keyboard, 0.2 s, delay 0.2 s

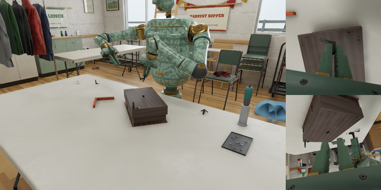R -173 264 1241, 54 70 -46, 64 1 77, 15. L 13 320 1167, -27 94 21, 94 31 -14, 6. Base. Camera 515, 0 36 93, 100 1 0

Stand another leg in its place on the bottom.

L> d12 f10 w12 k4 q8 l5 x6
